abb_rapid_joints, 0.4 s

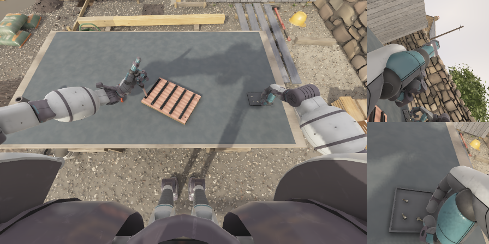R joints 4 52 -3 106 37 -56 42, 559 -486 23, -2 19 -98, 94 -34 -8, 0, tips 24 44 133, 27 73 135, 9 55 92. L joints 60 58 -88 89 26 61 128, 557 167 216, -36 -88 30, -93 35 -8, 0, tips 86 -117 98, 31 -47 84, 7 -42 72. Torso joints 534. Base. Head 0 68. Camera 129 0 725, 38 0 -93, 0 -100 0
T_ROB_R: MoveAbsJ [4.0,52.5,-2.9,105.7,37.4,-55.6,42.3], vmax, fine, tool0;
T_ROB_R: g_MoveTo 0.0;
T_ROB_R: Set_thumb [24.5,44.2,133.2];
T_ROB_R: Set_index [27.0,72.8,135.1];
T_ROB_R: Set_middle [8.8,54.7,92.3];
T_ROB_L: MoveAbsJ [59.9,57.6,-88.1,89.3,26.2,61.1,128.0], vmax, fine, tool0;
T_ROB_L: g_MoveTo 0.0;
T_ROB_L: Set_thumb [85.6,-117.1,97.8];
T_ROB_L: Set_index [31.2,-47.1,84.1];
T_ROB_L: Set_middle [6.8,-42.3,72.0];
Set_torso [534.0];
Set_base [0.0,0.0,0.0];
Set_head [0.1,67.9];

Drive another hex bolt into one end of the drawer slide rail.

T_ROB_R: Set_thumb [24.6,44.3,133.3];
T_ROB_R: Set_index [27.0,72.8,135.0];
T_ROB_R: Set_middle [8.8,54.8,92.5];
T_ROB_L: MoveAbsJ [60.0,57.8,-88.1,89.5,26.1,60.9,128.1], vmax, fine, tool0;
T_ROB_L: Set_thumb [83.4,-118.1,98.2];
T_ROB_L: Set_index [31.8,-48.8,80.2];
T_ROB_L: Set_middle [7.1,-45.7,69.7];
Set_base [0.0,0.2,0.0];
